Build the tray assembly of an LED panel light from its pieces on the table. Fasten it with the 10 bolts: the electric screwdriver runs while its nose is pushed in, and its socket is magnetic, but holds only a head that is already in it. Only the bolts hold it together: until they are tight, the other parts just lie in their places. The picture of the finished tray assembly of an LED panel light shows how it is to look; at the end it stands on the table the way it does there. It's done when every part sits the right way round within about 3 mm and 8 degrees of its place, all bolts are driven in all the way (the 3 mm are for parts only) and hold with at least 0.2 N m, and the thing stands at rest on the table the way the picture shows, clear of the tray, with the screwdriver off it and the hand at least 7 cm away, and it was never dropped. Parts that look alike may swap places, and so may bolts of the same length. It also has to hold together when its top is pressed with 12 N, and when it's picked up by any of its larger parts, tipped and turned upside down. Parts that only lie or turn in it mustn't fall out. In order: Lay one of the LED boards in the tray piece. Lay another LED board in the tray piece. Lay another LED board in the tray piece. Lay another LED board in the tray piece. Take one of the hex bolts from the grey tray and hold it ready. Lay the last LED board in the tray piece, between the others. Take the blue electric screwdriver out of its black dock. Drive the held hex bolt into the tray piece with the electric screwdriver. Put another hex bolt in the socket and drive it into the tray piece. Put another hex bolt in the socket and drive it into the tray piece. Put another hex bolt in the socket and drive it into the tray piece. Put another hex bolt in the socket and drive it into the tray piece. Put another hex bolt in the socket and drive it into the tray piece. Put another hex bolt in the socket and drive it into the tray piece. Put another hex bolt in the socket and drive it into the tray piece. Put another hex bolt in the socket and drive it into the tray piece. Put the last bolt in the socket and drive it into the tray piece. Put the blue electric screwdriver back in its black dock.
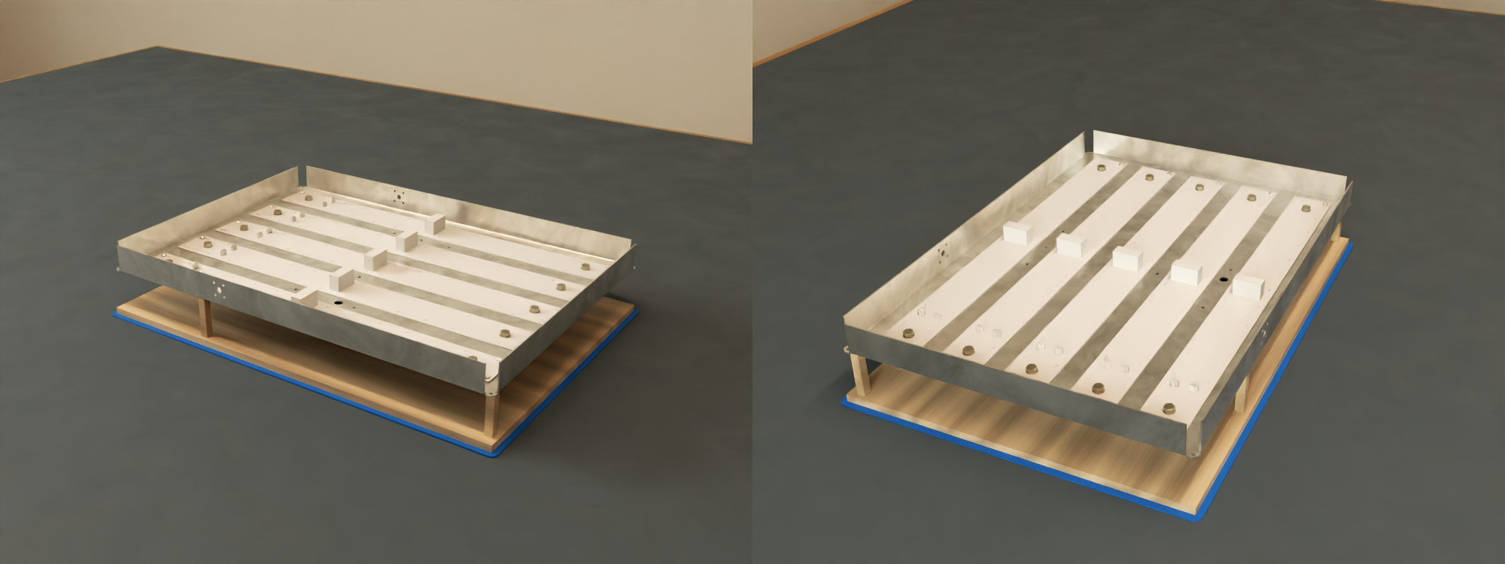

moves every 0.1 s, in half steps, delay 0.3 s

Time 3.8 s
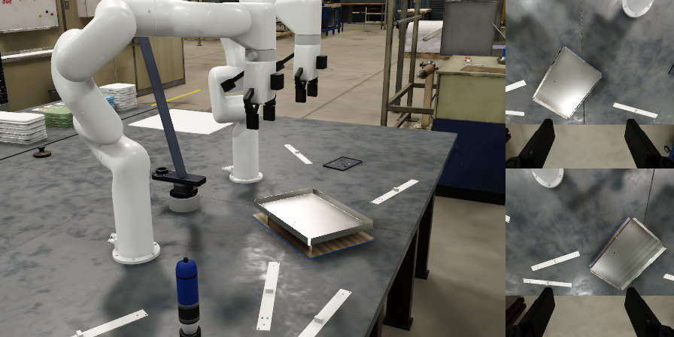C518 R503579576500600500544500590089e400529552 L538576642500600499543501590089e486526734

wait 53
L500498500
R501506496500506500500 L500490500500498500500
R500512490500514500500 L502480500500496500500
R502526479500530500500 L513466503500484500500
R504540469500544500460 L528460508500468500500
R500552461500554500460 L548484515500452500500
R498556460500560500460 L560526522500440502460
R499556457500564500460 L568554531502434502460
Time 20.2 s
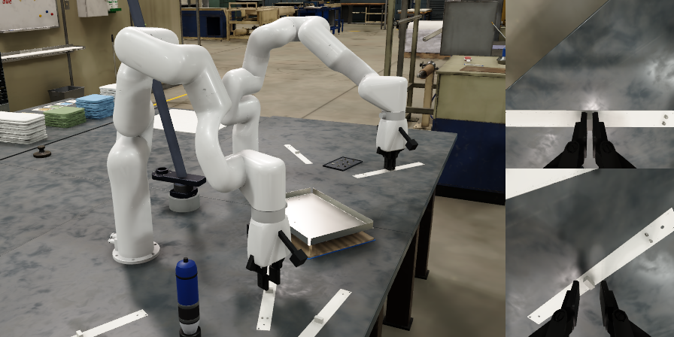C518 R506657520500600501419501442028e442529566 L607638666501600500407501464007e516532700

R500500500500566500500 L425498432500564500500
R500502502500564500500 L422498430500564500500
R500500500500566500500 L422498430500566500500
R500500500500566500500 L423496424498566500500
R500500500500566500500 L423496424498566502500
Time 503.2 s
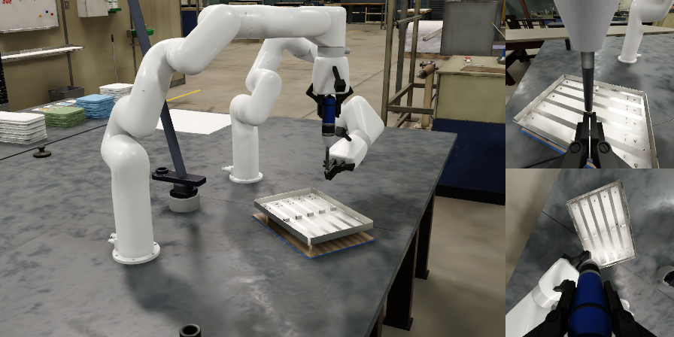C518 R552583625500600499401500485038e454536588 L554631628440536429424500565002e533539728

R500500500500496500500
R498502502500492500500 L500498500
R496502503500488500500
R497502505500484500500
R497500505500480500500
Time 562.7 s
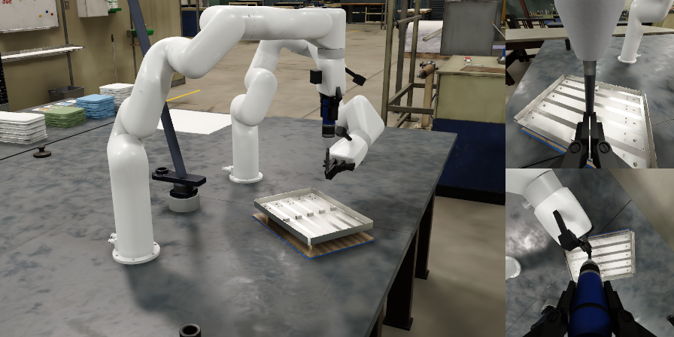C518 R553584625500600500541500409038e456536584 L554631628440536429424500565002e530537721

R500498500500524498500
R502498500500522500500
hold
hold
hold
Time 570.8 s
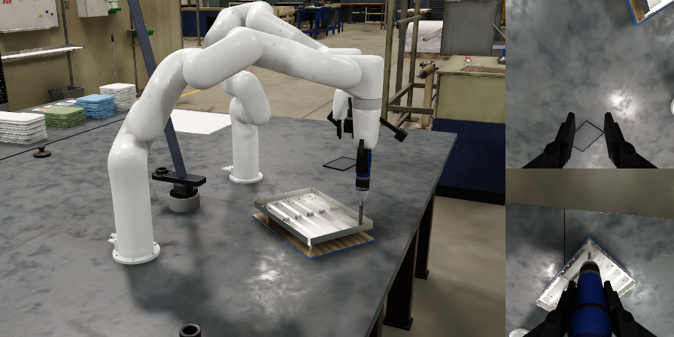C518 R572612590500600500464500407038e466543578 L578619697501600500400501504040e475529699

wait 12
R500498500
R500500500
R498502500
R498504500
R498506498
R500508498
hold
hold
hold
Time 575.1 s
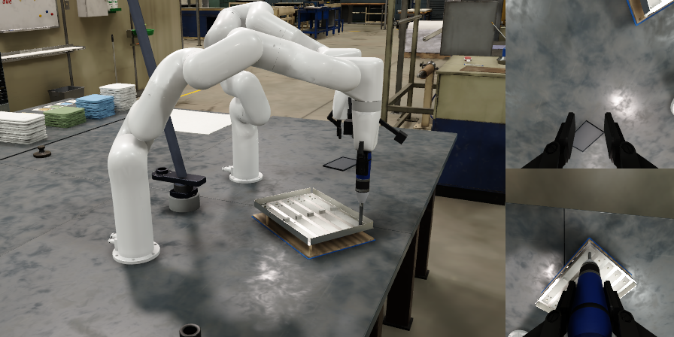C518 R572613590500600500464500407038e466542578 L578619697501600500400501504040e475529699

R498510500
hold
hold
hold
hold
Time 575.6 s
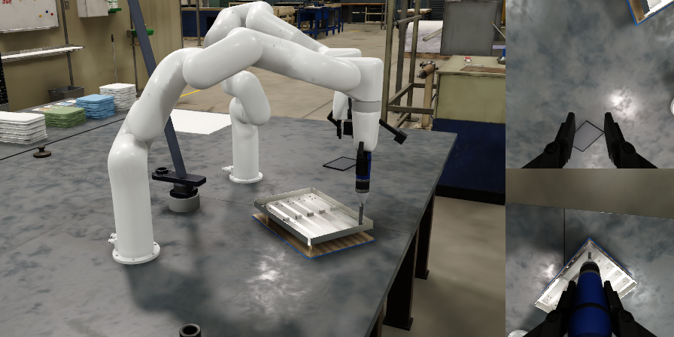C518 R572613590500600500464500407038e466543578 L578619697501600500400501504040e475529699

hold
hold
hold
hold
hold
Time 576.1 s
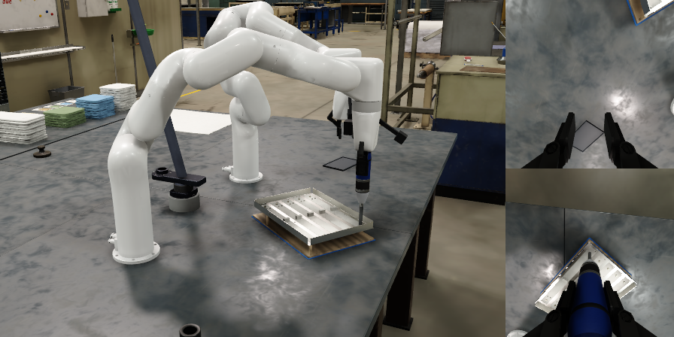C518 R572613590500600500465500406038e466542578 L578619697501600500400501504040e475529699

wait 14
R498504500
R498496498
R498482498
R498466498
R500436500
R504412499
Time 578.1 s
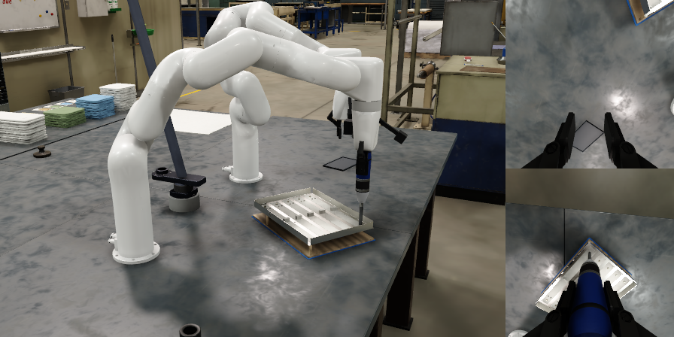C518 R572613590501600500464500407038e465542578 L578619697501600500400501504040e475529699

R487422476
R464446442
R446468415
R438480417 L500500500
R435488423
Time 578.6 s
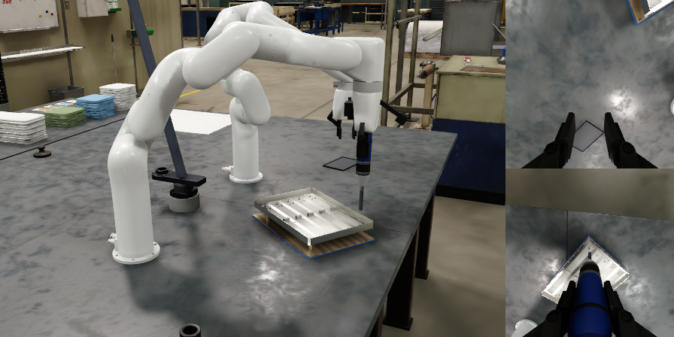C518 R569598587500600499465499406038e462539576 L578619697501600500400501504040e475529699

R436490415
R434488409
R431490412
R433492420
R433496414
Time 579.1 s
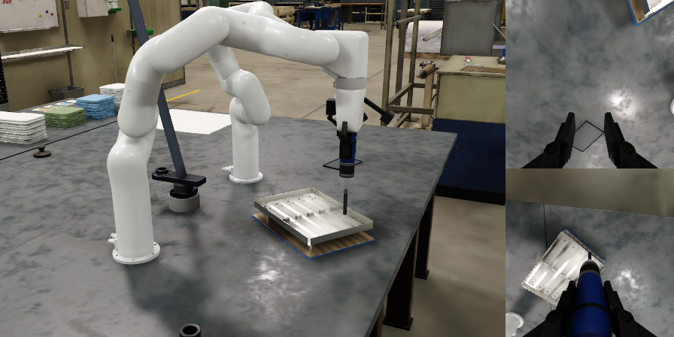C518 R554595565500600499464500407038e445530570 L578619697501600500400501504040e475529699

R437494413
R436492417
R438492417
R438496415
R435496413
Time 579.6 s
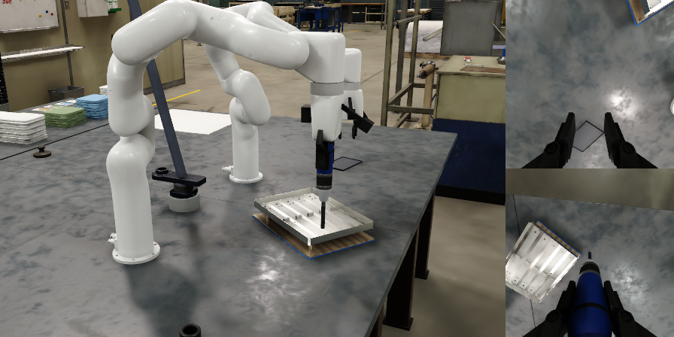C518 R537594543500600500464500407038e431526567 L578619697501600500400501504040e475529699

R432492416
R430490416
R434494420
R434494418
R436496415
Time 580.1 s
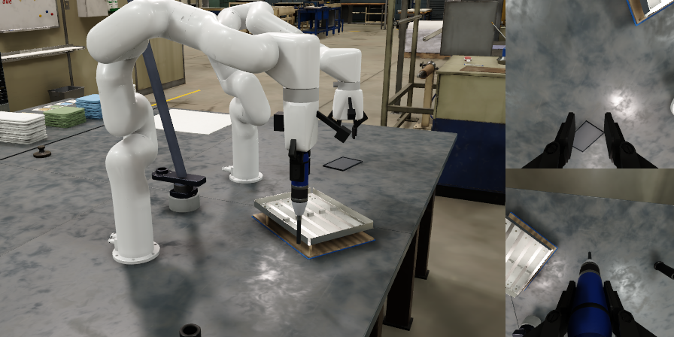C518 R520593520500600500464500407038e422525566 L578619697501600500400501504040e475529699

R436496415
R435496411
R433496412
R432496416
R433496420
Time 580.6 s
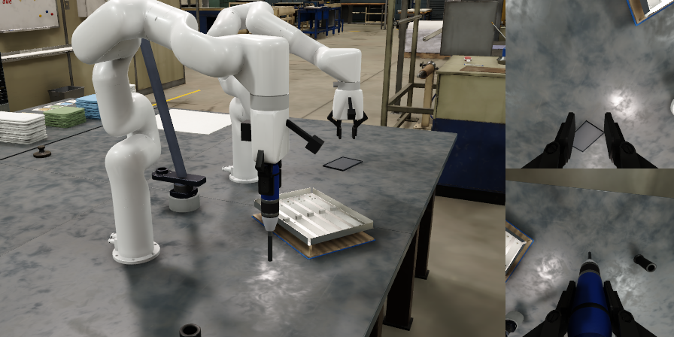C518 R503592499500600500464500407038e419525565 L578619697501600500400501504040e475529699

R432494418
R434494420
R436490419
R434492418
R436492417
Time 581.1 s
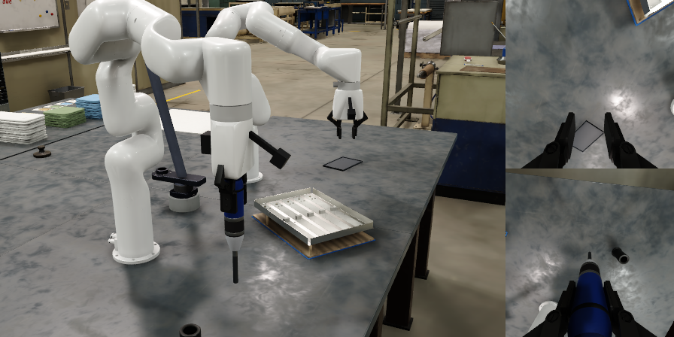C518 R485592477500600500464500407038e421525562 L578619697501600500400501504040e475529699

R447504429
R460520447
R482530473
R496528489
R500516498
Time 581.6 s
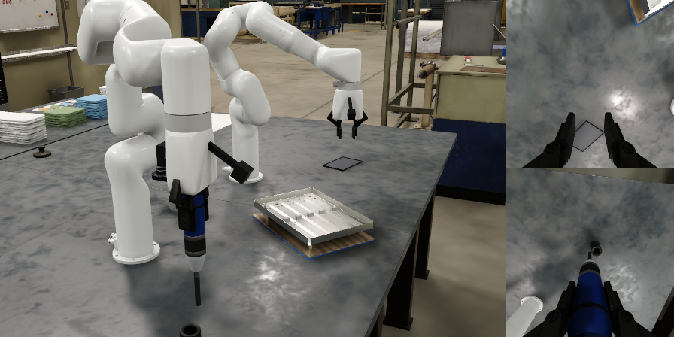C518 R470592457500600500464500407038e429527555 L578619697501600500400501504040e475529699

hold
hold
hold
hold
hold
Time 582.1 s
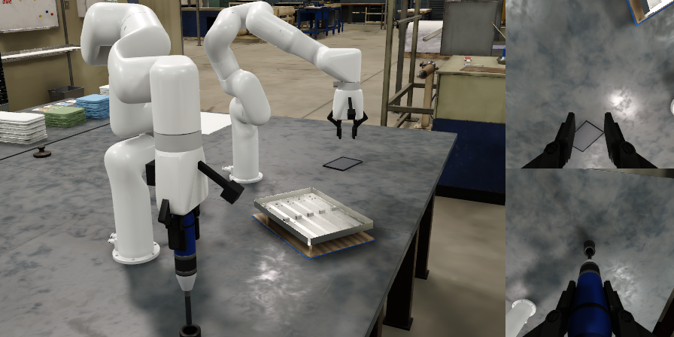C518 R468597454500600500464500407038e429527554 L578619697501600500400501504040e475529699

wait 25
R500500500
R500508498
R500520498
R498536500
R498546500
R498554500e516504497
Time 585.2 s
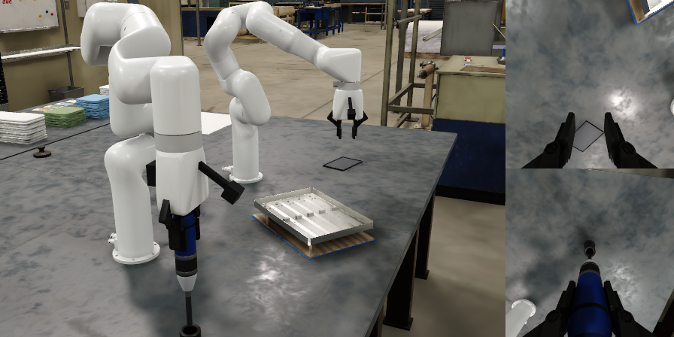C518 R469598454500600500464500407038e430527554 L578619697501600500400501504040e475529699

R500554500
R500554502
R498548500500500500500
R500532500
R500520498
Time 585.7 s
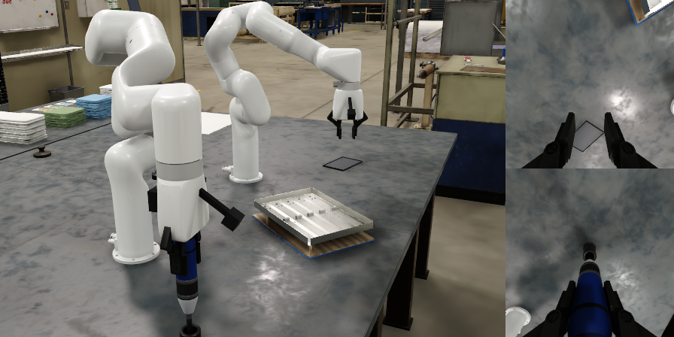C518 R468612454500600500464500407038e433528553 L578619697501600500400501504040e475529699

R502514500
R502510498
R502510500
R500506500
hold
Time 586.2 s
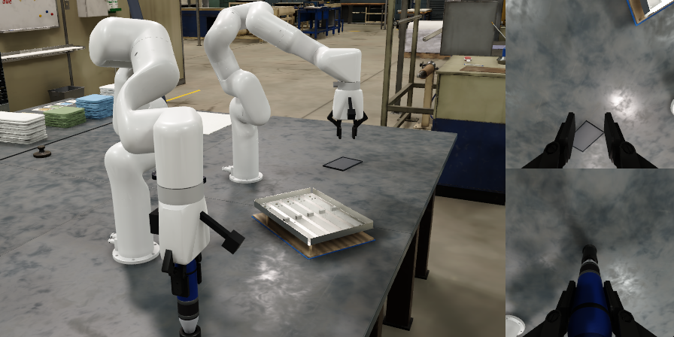C518 R468620454500600500464500407038e435529552 L578619697501600500400501504040e475529699

R500498500
hold
hold
hold
R500500500500500500524
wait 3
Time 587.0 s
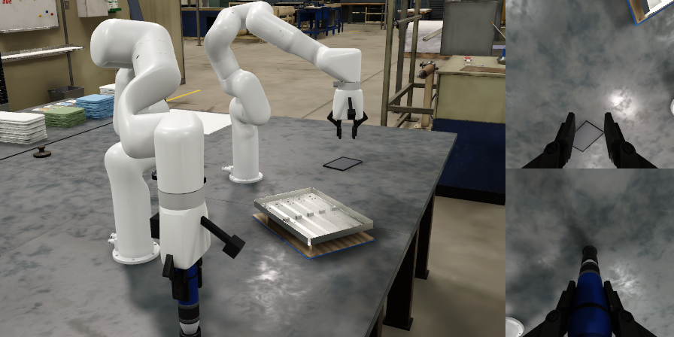C518 R468621454500600500464500407038e436529551 L578619697501600500400501504040e475529699

hold
R500502500
R500498500
R500490500
R502474500
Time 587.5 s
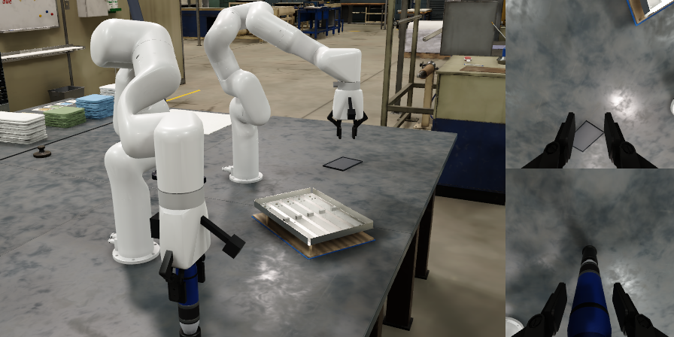C518 R469621454500600500464500407062e436529551 L578619697501600500400501504040e475529699

R502454500
R502434500
R500414498
R501410506
R508410517
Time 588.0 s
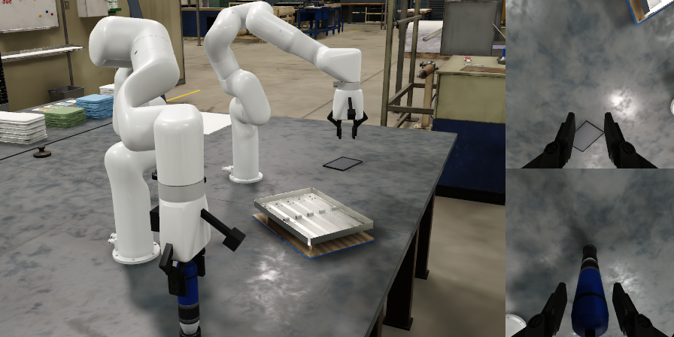C518 R469614454500600500464500407062e433528553 L578619697501600500400501504040e475529699

R513424532
R518450547
R518472549
R514488538
R506494521
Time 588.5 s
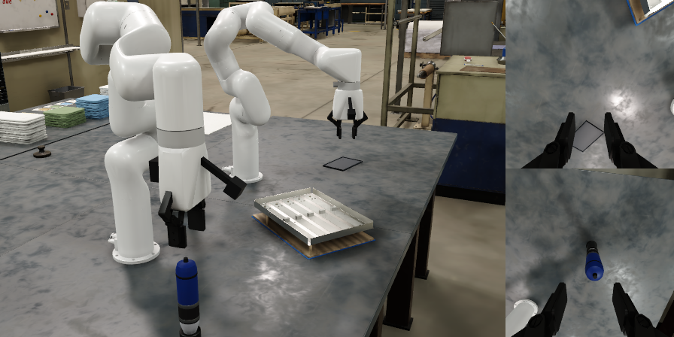C518 R470593459501600500464500407062e426526558 L578619697501600500400501504040e475529699

R502496510
hold
R500500500
hold
hold
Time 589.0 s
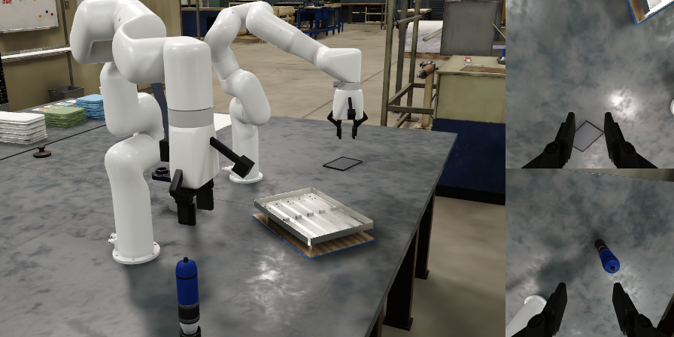C518 R473590466500600500464500407062e422525560 L578619697501600500400501504040e475529699

hold
hold
hold
hold
hold
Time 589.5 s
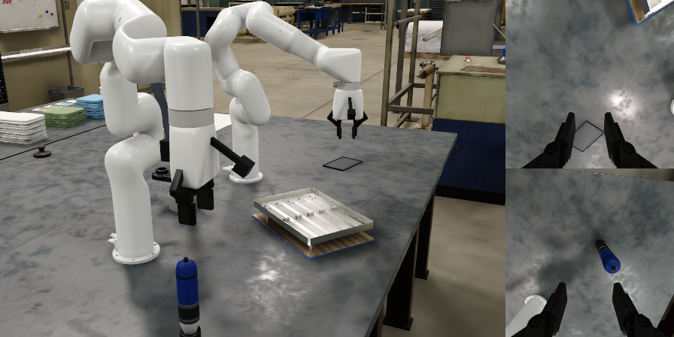C518 R473590466500600500464500407062e422525560 L578619697501600500400501504040e475529699

hold
hold
hold
hold
hold
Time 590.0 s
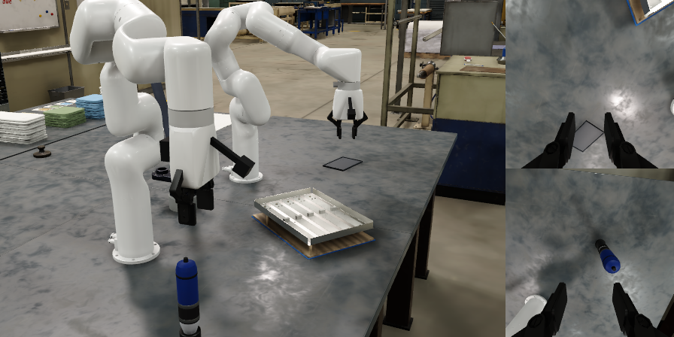C518 R473590466500600500464500407062e422525560 L578619697501600500400501504040e475529699

done
